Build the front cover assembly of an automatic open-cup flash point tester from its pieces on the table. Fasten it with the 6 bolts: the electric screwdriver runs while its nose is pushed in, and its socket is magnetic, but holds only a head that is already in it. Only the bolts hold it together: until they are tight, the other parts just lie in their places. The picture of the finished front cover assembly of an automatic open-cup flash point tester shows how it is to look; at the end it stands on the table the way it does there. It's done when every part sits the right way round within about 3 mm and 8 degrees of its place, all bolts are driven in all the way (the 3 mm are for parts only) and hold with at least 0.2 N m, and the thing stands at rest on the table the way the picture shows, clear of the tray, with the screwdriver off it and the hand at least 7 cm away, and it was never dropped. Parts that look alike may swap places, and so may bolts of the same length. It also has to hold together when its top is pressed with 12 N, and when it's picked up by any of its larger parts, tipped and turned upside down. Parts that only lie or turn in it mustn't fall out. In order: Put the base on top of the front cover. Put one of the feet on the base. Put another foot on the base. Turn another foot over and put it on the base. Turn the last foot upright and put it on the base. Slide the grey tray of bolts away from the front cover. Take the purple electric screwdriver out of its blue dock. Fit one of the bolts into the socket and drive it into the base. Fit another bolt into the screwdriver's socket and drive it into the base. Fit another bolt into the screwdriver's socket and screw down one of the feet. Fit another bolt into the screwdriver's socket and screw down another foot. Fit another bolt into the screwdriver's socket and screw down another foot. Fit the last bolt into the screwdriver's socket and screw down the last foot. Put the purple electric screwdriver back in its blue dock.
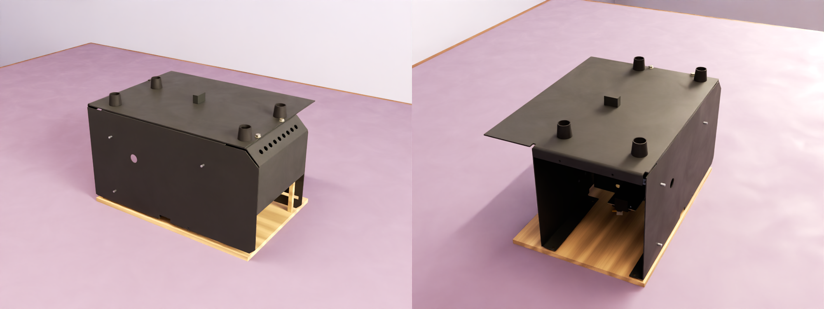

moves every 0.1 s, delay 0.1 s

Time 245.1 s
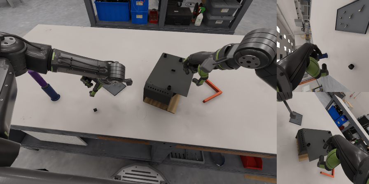C553 R548589334499600503461497592015t517526606i518567608m506544574r490540566l479539559e618570271 L441626341436569466545498411016t517475607i518432608m506457574r490460566l478460559e423552318 E506553

L514537480499494507500
L510527485499495505500
L505516491500497503500
L502506496
hold
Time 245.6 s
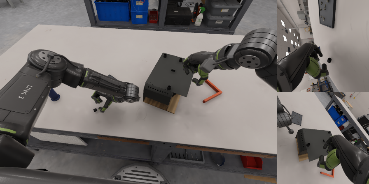C553 R548589334499600503461497592015t517526606i518567608m506544574r490540566l479539559e617570271 L446641333432561460553502415016t517475607i518432608m506457574r490460566l478460559e433564319 E506553

L499499499
hold
hold
hold
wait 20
L497501498
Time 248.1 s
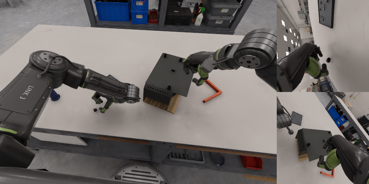C553 R548589334499600503461497592015t517526606i518567608m506544574r490540566l479539559e617570271 L447641333432562460553502415016t517475607i518432608m506457574r490460566l478460559e433564319 E506553

L491506496
L486510495499499500500
L482507494e490500498
L483505495
L491507497
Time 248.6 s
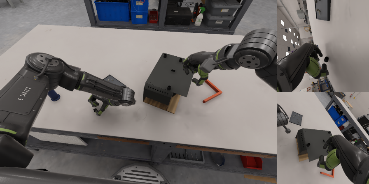C553 R548589334499600503461497592015t517526606i518567608m506544574r490540566l479539559e618570271 L440645331433561458553501415016t517475607i518432608m506457574r490460566l478460559e429566318 E506553

L498509498
L500507499
L500504499
hold
hold
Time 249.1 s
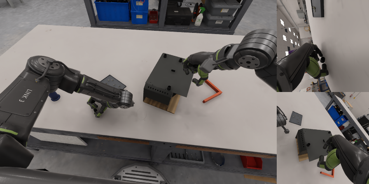C553 R548589334499600503461497592015t517526606i517567608m506544574r490540566l479539559e618570271 L439648330433561458553501416015t517475607i518432608m506457574r490460566l478460559e429568317 E506553

Lt501495500i500506500
hold
hold
Lt501497500i501506500
L499500499i501506500
Lt501498500i501506500
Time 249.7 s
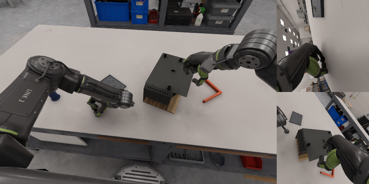C553 R548589334499600503461497592015t517526606i518567608m506544574r490540566l479539559e617570271 L439648331433561459553502415007t517470607i518440609m506457574r490460566l478460559e429568317 E506553

L499500499t500501499i500502498
Lt500498498i500503497m500500498r500500499l501500499
Lt501496498i501504497m500500497r500500497l501500497
Lm500500497
Lt501496499i501505499m500500497r500500497
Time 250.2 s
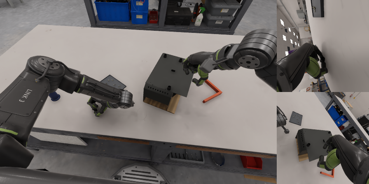C553 R548589334499600503461497592015t517526606i517567608m506544574r490540566l479539559e618570271 L439648330433561458553501415005t517469606i518441607m507457572r490460564l479460558e429568317 E506553

Li501505498m500500497r500500497l500500498
L499499499501500498500m500500497l500500498
L499497499503500495500m500500497r500500497l500499498
L498495499506500492500m500500497r500499497l500499498
L498495499508500489500m500500497l500499498
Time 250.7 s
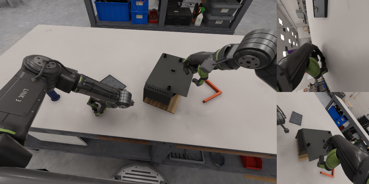C553 R548589334499600503461497592015t517526606i517567608m506544574r490540566l479539559e618570271 L439648330437568462553502415004t518468607i519441608m507457567r490460559l479460554e425566317 E506553

L499496499509500486500m500500497r500499498l500499498
L499496499510500485500r500499498l500499498
L498497499510500485500m500499498e475490492
L498499499510500485500r500499499
L499499499510500485500r500499499l500500499
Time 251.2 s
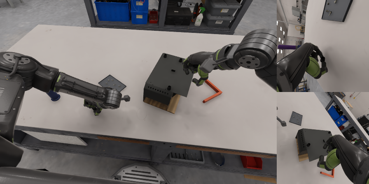C553 R548589334499600503461497592015t517526606i518567608m506544574r490540566l479539559e618570271 L440647331456586475554502416004t518468607i519441608m507456564r490459557l478458552e414561314 E506553

L499499499510500485500m500499499
L498499499510500485500r500499499
L499499499509500485500t499498498
L499499498509500485500
L499500498510500485500
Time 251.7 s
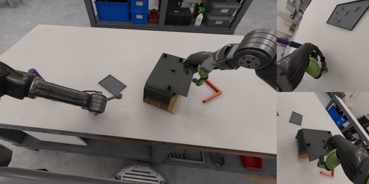C553 R548589334499600503461497592015t517526606i517567608m506544574r490540566l479539559e618570271 L440647332486599494555502416005t518468606i519441608m507455563r490457556l478458551e396560304 E506553

L499500498510499485500
L499500499510499486500e476508476
L499500499510500486500
L499501499510500485500
L499501499510500486500
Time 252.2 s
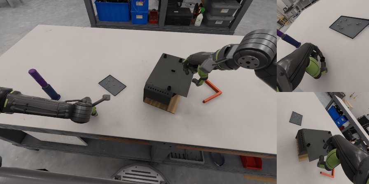C553 R548589334499600503461497592015t517526606i518567608m506544574r490540566l479539559e618570271 L441648332514598512556503417005t518468606i519441608m507455563r490457556l478458551e384563292 E506553

L499500498508500488500
L500501498506500491500
L501503499e495507490
L501503500501500498500t500499499i500504498
Lt500499500i500501500
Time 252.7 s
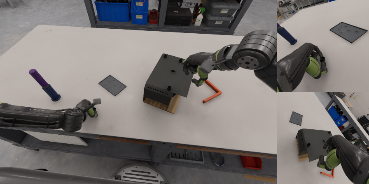C553 R548590334499600503461497592015t517526606i518567608m506544574r490540566l479539559e618570271 L441650332526594521556502417005t518468606i519441608m507455563r490457556l478458551e380566285 E506553

Lt500502500i500498500
Lt500504500i500496500
Lt499508500i499491499m500501502r500501502l500501501
Lt499508501m500501505r500503503
Lt500503500m500502507r500502506l501502505
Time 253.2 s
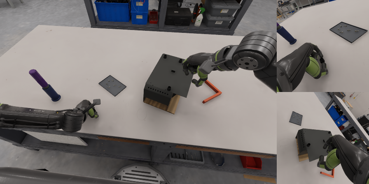C553 R548590334499600503461497592015t517526606i517567608m506544574r490540566l479539559e618570271 L442650332527594521556502417016t517475607i518432608m507456565r490459557l478459551e380567285 E506553

Li499499500m500501507r500501504l501501504
L500497499m500500506r500500503l501502504
L499491498i500501500r500500502l500501505
L498486496499500502500m500499503r500500502
L496485493497500506500r500500502
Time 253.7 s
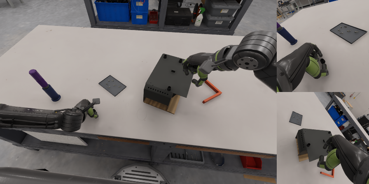C553 R548590334499600503461497592015t517526606i518567608m506544574r490540566l479539559e618570271 L441647332526594521556502417016t517475606i517432608m507456573r490460563l478462559e379565284 E506553

L496486491495501508500r500500502
L497487492495500507500r500500502
L497490494497500505500r500500502
hold
hold
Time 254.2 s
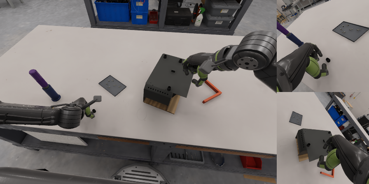C553 R548590334499600503461497592015t517526606i518567608m506544574r490540566l479539559e618570271 L439642328516598514556503417016t517475606i517432608m507456574r490460566l478461560e378563284 E506553

hold
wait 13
L501499500499500501500
L502500501498502504500
L503502503497504506500
L503505505495506509500
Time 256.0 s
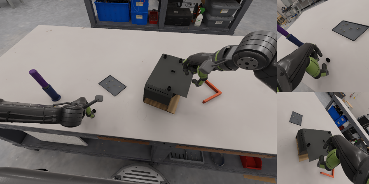C553 R548590334499600503461497592015t517526606i518567608m506544574r490540566l479539559e618570271 L439643329512599511553503415016t517475606i517432608m507456574r490460566l478461560e380563287 E506553

L504507506494507511500
L503507505495505509500e514500518
L502507503497503506500
L501509500498502503500
L500510499
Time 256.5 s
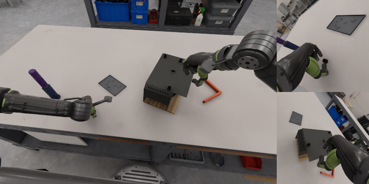C553 R548589334499600503461497592015t517526606i518567608m506544574r490540566l479539559e618570271 L440647331498600503545503411016t517475606i517432608m507456574r490460566l478461560e386564294 E506553

L500508499
L500505499
L501502499
hold
L500499499
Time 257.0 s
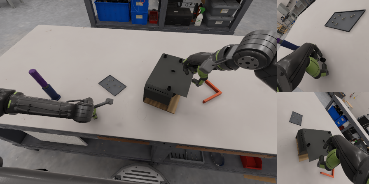C553 R548589334499600503461497592015t517526606i518567608m506544574r490540566l479539559e618570271 L440650331498600502545503411016t517475606i517432608m507456574r490460566l478461560e387565294 E506553

Lt500498500i500503500
Lt500495500i501505500
Li501505500
Li501505500
Lt500498500i500505500
Li500505500
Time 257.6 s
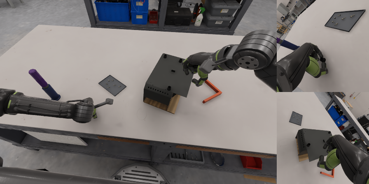C553 R548589334499600503461497592015t517526606i518567608m506544574r490540566l479539559e618570271 L440650331498600502545503411008t517470606i518438608m507456574r490460566l478461560e387565294 E506553

Lt500498500i500505500
Lt500497500i500501500
Lt500499499i500502499
Lt501497498i501504497m500500497r500500498l501499498
Li501505497r500500497
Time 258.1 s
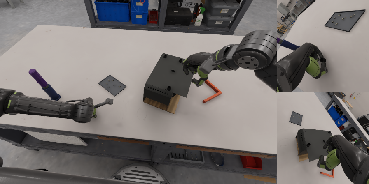C553 R548589334499600503461497592015t517526606i517567608m506544574r490540566l479539559e618570271 L440650331498600502545503411005t517469607i518441608m507456574r490460566l478461560e387565294 E506553

Lt500495498i501506497m500500497l501499497
Lt500496498m500500497r500500497
L500496499m500500497r500500497l500500498
L500491499m500500497l500500498
L500489499m500500497r500500497l500500498
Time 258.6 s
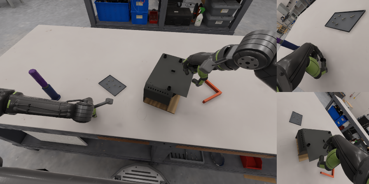C553 R548589334499600503461497592015t517526606i518567608m506544574r490540566l479539559e618570271 L440649331498600502545503411004t518468606i518441608m507456569r490460561l479460555e386564294 E506553

L500489499m500500497l500499498
L500492499m500500497r500499497l500499498
Lm500500497l500499498
Lm500500497r500499498l500499498
Lm500499498l500499498
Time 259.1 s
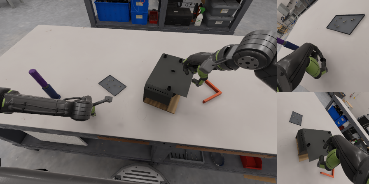C553 R548589334499600503461497592015t517526606i517567608m506544574r490540566l479539559e618570271 L440646331498600502545503411004t518468606i518441608m507456564r490459558l479459553e385563293 E506553

Lr499499499
hold
Lr499499499
Lr500498499
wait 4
Lt499497498
hold
hold
hold
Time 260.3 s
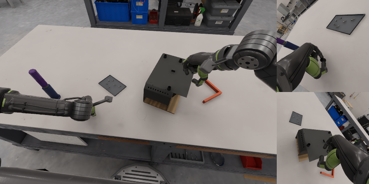C553 R548589334499600503461497592015t517526606i518567608m506544574r490540566l479539559e618570271 L440646331498600502545503411005t518468607i518441608m507455563r490457556l478458551e385563293 E506553

hold
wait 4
L501499500
L505493501500502500500
L511484503500505500500e504492506
L519474505501508500500
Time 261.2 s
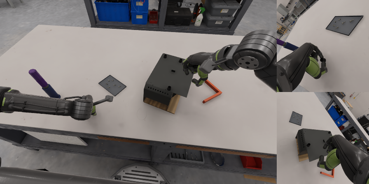C553 R548589334499600503461497592015t517526606i518567608m506544574r490540566l479539559e618570271 L443642332499600502542503409005t517467607i518441608m507455563r490457556l478458551e386561294 E506553

L525467506500510500500
L528463506500511500500
L529462506500511500500e511481513
L529462507500511500500
L529462507500512500500
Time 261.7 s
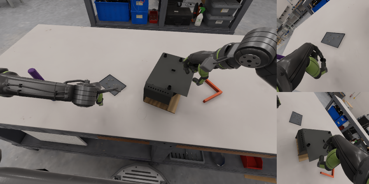C553 R548588334499600503461497592015t517526606i518567608m506544574r490540566l479539559e618569272 L456624335499600503525503403005t517467606i518441608m507455563r490457556l478458551e389553299 E506553

L531462507500513500500
L532465507500513500500
L535469509500514500500e519481514
L538473510500516500500
L541479511500517499500
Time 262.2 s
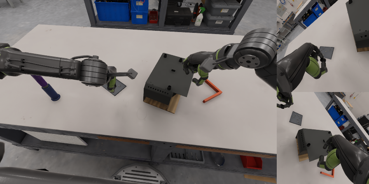C553 R548590334499600503461497592015t517526606i517567608m506544574r490540566l479539559e618570271 L476606341499600503496503400005t517467606i518441608m507455563r490457556l478458551e400543307 E506553

L543488510500517499500
L544495509501517500500e529496515
L544503509500517500500
L543507509500517499500
L541508510501517499500e528506512
